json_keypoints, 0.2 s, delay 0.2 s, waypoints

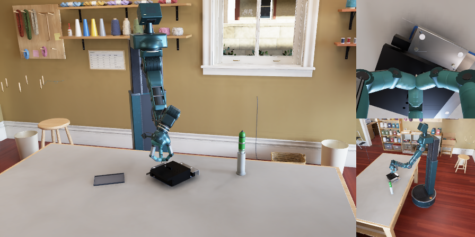R 558 -71 852, -1 -1 -100, -36 93 -1, 0, tips 0 -8 136, 7 4 136, -8 5 136. Base. Camera 2024 -388 1548, -92 25 -30, 28 96 -3
{"arm": {"points": [559.0, -69.8, 972.2, 561.5, -80.4, 852.3, 554.3, -61.5, 852.2], "thumb": [0.0, -8.1, 135.9], "index": [6.8, 3.9, 135.8], "middle": [-8.2, 4.7, 136.3]}, "base": [0.0, 0.0, 0.000]}

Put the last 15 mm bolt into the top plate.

{"arm": {"points": [568.0, -44.3, 955.8, 572.1, -53.9, 835.8, 563.0, -36.0, 835.8], "thumb": [0.0, -7.1, 135.4], "index": [4.7, 2.9, 134.4], "middle": [-7.2, 3.8, 135.9]}}
